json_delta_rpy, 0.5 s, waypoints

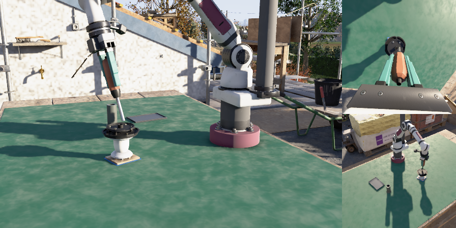R 417 16 227, -18 21 -96, -33 91 26, 28. Camera 615 1044 391, -33 -91 -24, -94 34 -1

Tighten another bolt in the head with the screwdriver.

{"arm": {"position": {"x": 10.7, "y": 40.8, "z": 6.0}, "rotation": {"roll": -12.1, "pitch": -10.5, "yaw": -5.1}, "grip": 0.00}}
